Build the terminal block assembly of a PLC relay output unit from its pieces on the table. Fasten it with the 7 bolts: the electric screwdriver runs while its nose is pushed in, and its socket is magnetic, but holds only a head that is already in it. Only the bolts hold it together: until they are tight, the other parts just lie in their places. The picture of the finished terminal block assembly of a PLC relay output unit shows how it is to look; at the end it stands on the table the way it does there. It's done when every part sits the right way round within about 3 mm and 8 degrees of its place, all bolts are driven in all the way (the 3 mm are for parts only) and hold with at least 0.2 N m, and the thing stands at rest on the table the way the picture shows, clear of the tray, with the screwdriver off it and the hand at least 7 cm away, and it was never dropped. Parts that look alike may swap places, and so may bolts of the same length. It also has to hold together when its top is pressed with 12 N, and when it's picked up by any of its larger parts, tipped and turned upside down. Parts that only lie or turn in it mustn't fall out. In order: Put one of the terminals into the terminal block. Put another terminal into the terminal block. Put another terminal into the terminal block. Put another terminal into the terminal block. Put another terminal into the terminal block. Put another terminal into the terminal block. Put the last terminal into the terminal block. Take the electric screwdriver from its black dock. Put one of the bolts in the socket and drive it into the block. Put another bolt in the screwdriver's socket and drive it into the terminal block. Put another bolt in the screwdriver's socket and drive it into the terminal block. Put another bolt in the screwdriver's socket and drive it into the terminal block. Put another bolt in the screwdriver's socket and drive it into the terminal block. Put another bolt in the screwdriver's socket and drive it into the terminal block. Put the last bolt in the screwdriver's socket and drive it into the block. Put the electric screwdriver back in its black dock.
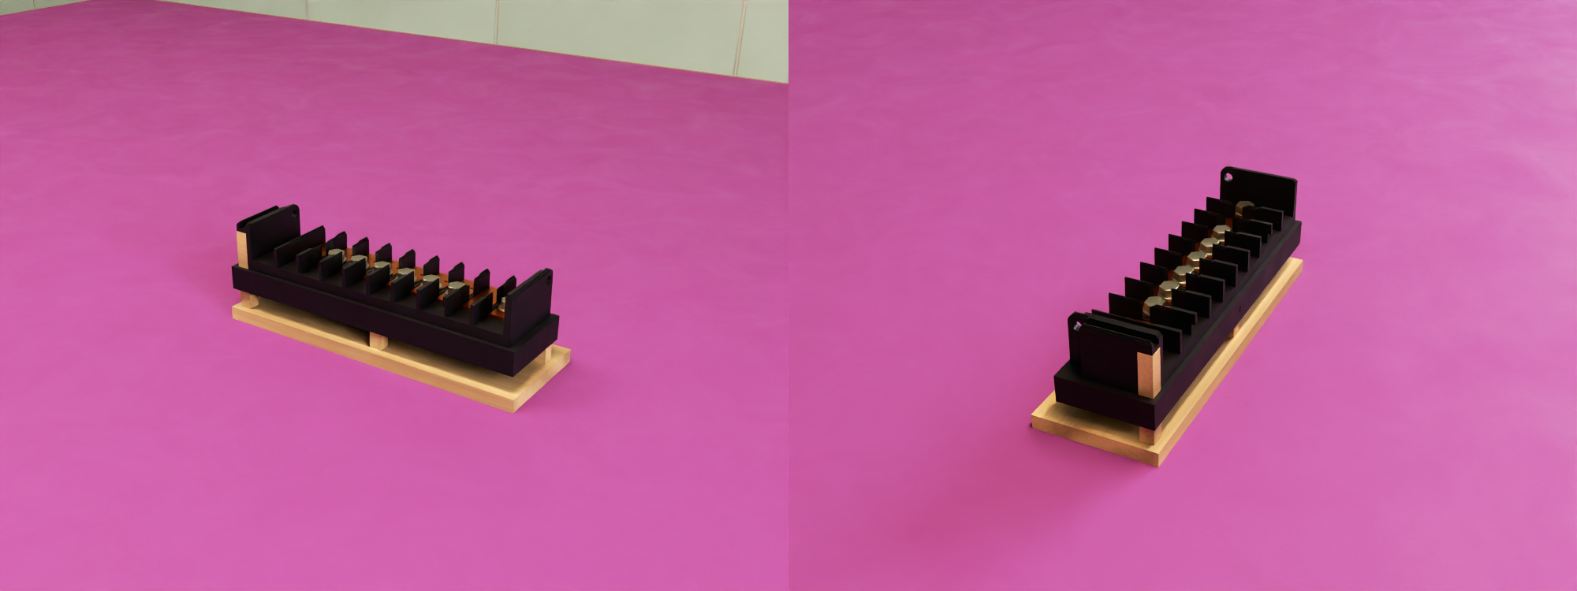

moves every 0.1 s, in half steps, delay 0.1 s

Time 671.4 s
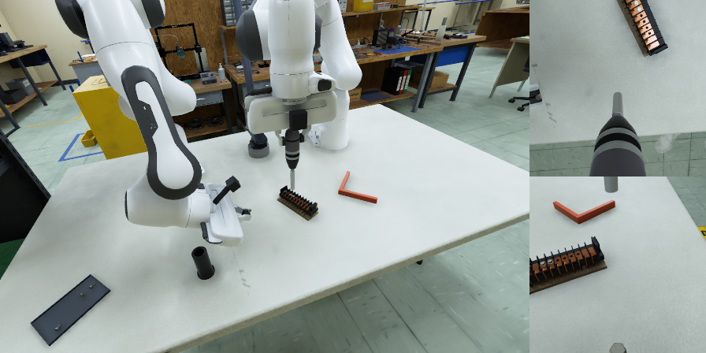C536 R487620373587540530532502405003e416500418 L512573382500600500597500523035e539496497

R592514535504500476500 L500510500
R581512528503502482500 L498510501
R569506524502502487500 L500512500
R558500518 L500512500
R547498516 L500512500
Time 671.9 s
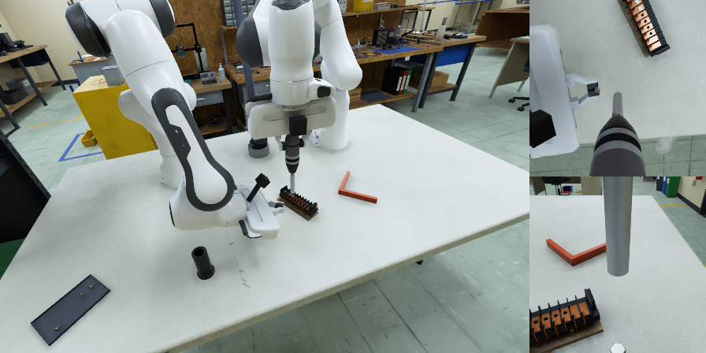C536 R508622380592526530532500405003e422506412 L512576382500600500597500523035e538497496

R536498513500500500500 L500508500
hold
hold
R499500498
hold
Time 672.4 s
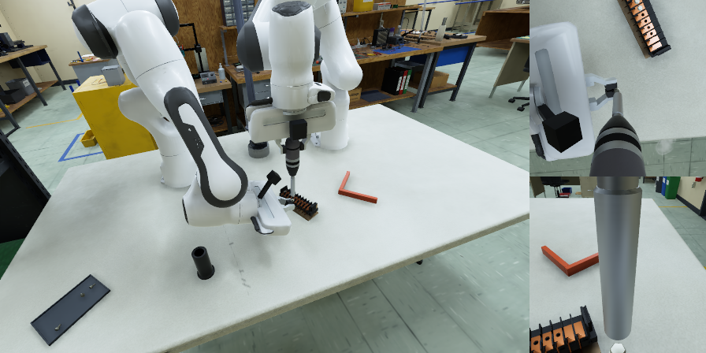C536 R512621382592526530532500405003e424507413 L512577382500600500597500523035e538497496

hold
R500500500
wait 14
L500502500
L499510498
L499516498
L500514500
L500510500
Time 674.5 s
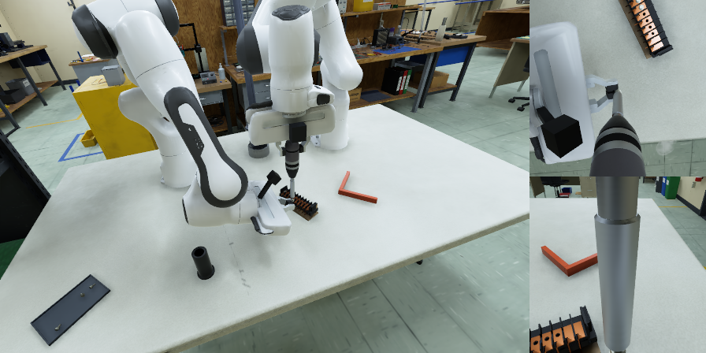C536 R512621382592526530532500405003e424507413 L512580382500600500597500523035e536498496

L500506500
L500504500
hold
hold
hold
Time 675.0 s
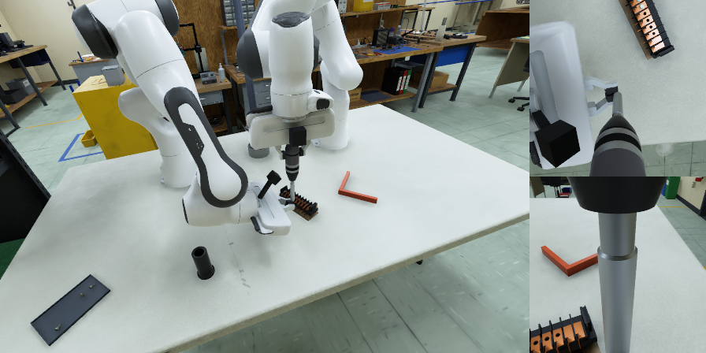C536 R512621382592526530532500405003e424507413 L512582382500600500597500523035e536499495

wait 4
L500500500500506500500
L501500497500514500500
L502500499500522500500
L501500502500526500500
L499500503498528501500
L498500501500530500500
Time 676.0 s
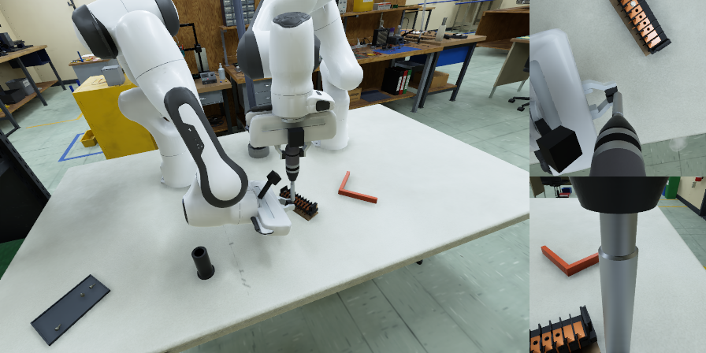C536 R512621382592526530532500405003e424507413 L512582382500600499600500503035e537498495

L498500501500534500500
L497500499500536500500e513496494
L499500498500538500500
L500498500500540500500
L503498501499542503500
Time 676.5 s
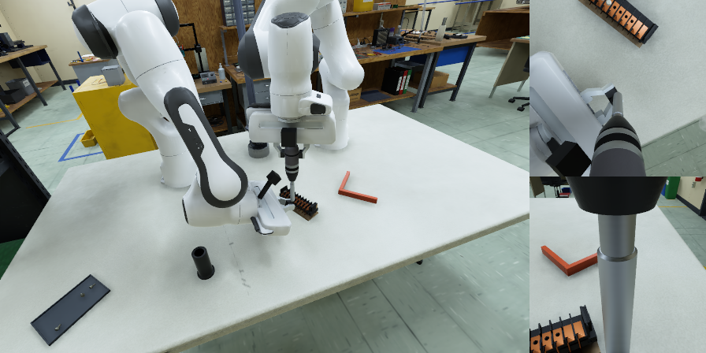C536 R512621381592526530532500405002e424507413 L512582382501600499595499468035e540497494

L502500499499544503500
L499500498500546500500
L497498499500548500500
L500498500498550501500
L500498500499548503500e516494495
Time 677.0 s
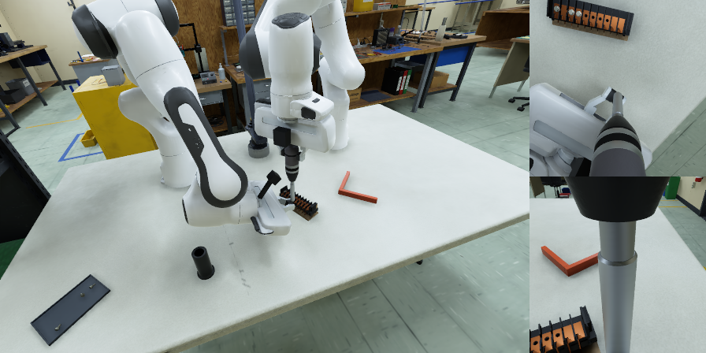C536 R512621381592526530532500405002e424507413 L512582382500600500575499434035e542496494

L499496498501546502500
L499496498500544500500
L500496500498522501500
L500498500498492501500
L500498500501492502500
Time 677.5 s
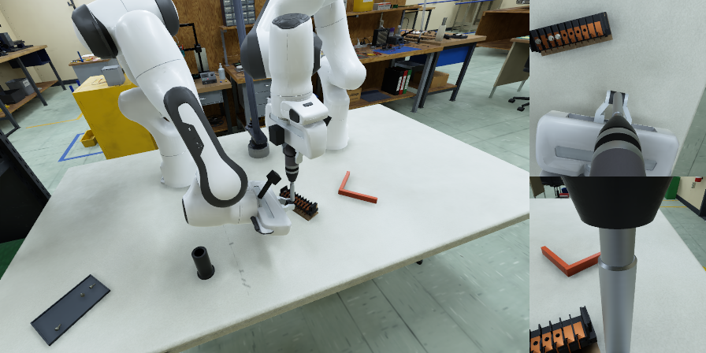C536 R512621381592526530532500405002e424507413 L512582382500600499550499413035e543496493

L498500501500508500500
hold
L500498500498496501500
hold
L500498500500496500500
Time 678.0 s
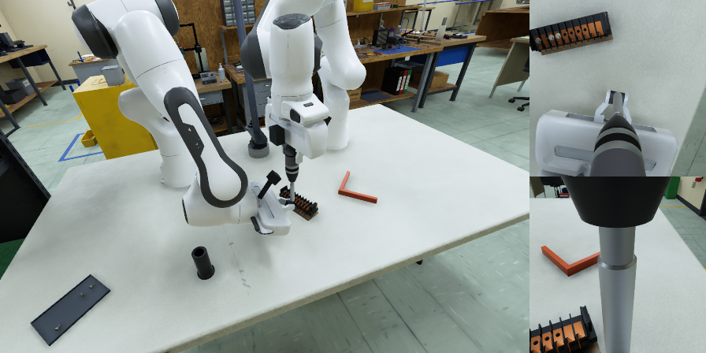C536 R512621381592526530532500405002e424507413 L512582382500600499552499414035e543496493

hold
hold
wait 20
R500500500500500500515
R500500500500500500511
hold
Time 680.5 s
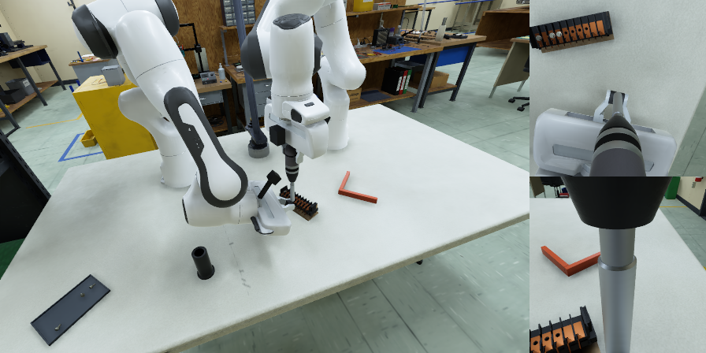C536 R512621381592526530532500405002e424507413 L512582382500600499552499415035e543496493

hold
hold
R494498499
R486496497
R482494494
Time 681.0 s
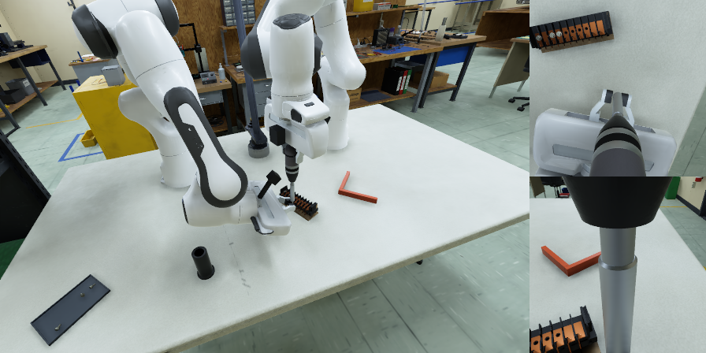C536 R511621381592526530532500405013e423506413 L512582382500600499552500415035e543496493

R482494494
R488496496 L501504513500488500500
L506512532500472500500
L509522553500456500500e537478526
R500500500500498500487 L512526565500446500500
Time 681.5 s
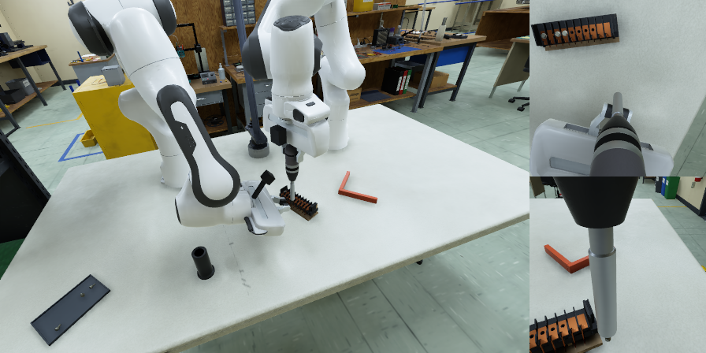C536 R508620380592526530532500405013e422505413 L513585388500600499568499426035e547493496

R489498502498494501500 L512528573501440502500
R480498505499488503500 L512530573503440501500
R502510529497470507500 L512530570503442501500
R538526561494450509500 L510528566502446499500
R560536583492440510500 L509522553500456500500
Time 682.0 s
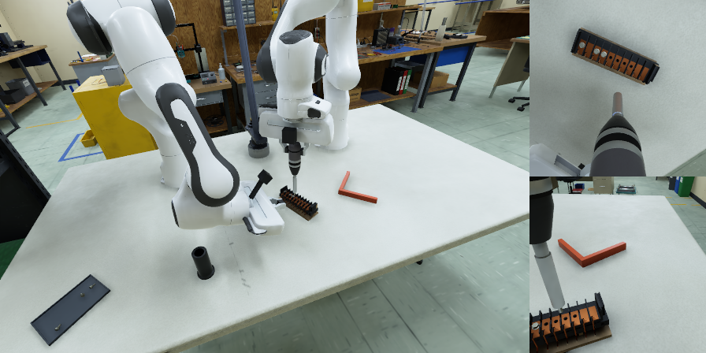C536 R508621385585530544547499412000e425507412 L517593405500600499595500468035e564488502

R562538582494440509500 L507516538501468502500
R554536572495446508500 L503508520503482501500
R543534558496456505500
R525536534499474503500
R511538514501490502500
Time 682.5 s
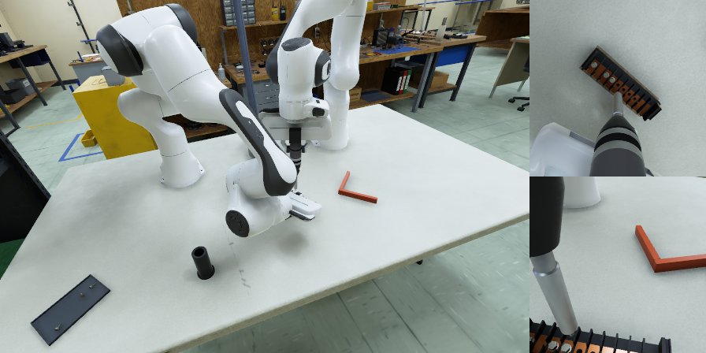C536 R522631403552537577583500444000e437518408 L517596412500600500599500488035e569487502

R501528502 L500498500
hold
hold
L500498500
hold
hold
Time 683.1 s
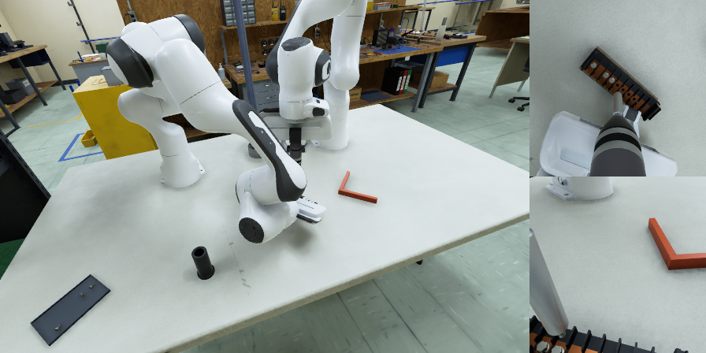C536 R522636404551537578584500445000e438521406 L517596412500600500599500488035e570487502

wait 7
L500500500
R502508499 L501506502
R502514499499500498500 L501510502
R500514500 L500514500
R500510500 L499514498
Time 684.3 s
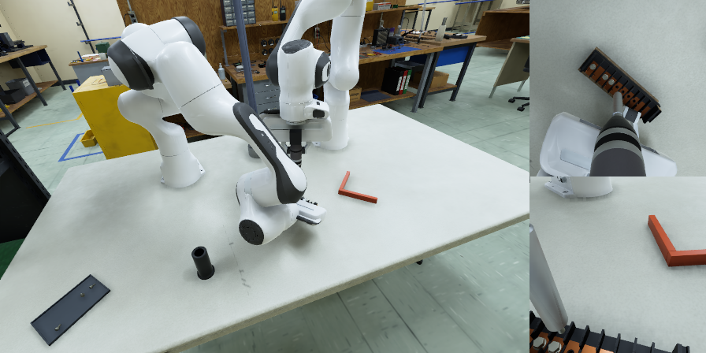C536 R523638404551537578584500445000e439522406 L518598412500600500599500488035e567488502

R500508500 L502514499
R500506500 L502512499
R500506500
hold
hold
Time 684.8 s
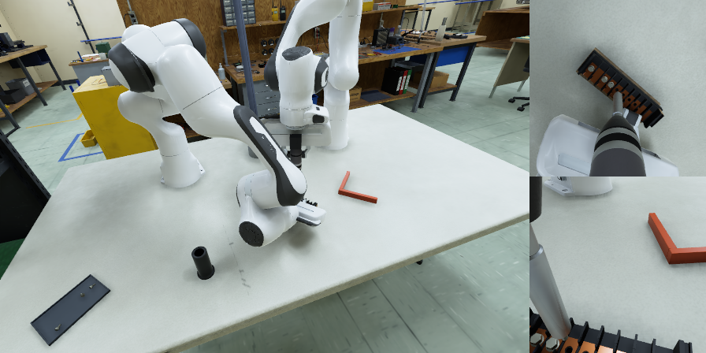C536 R522639404551537578584499445000e439523405 L518601412500600500599500488035e564488502

hold
hold
hold
R500506500498500501500
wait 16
L500500500
L499506498
L499512498
L497514499
L500512500
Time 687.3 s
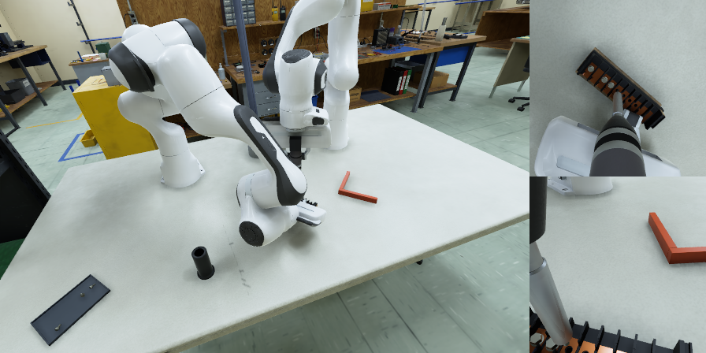C536 R522639404551537578584499445000e439523405 L517603412500600500599500488035e560488502

L500508500
L500504500
L500504500
L500504500
L500504500
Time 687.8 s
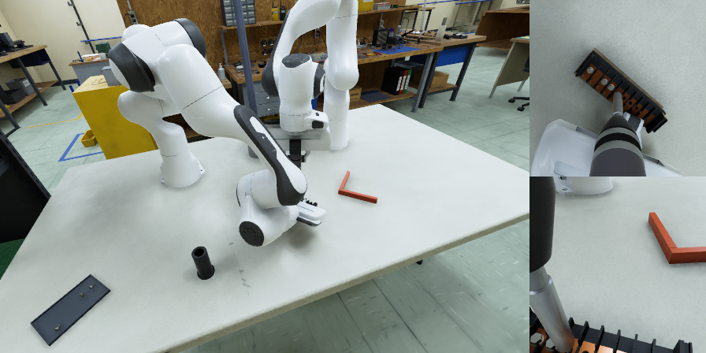C536 R522639404551537578584499445000e439523405 L517605412500600500599500488035e557489502

Le501500497
L500502500
hold
L498500501
L497500499
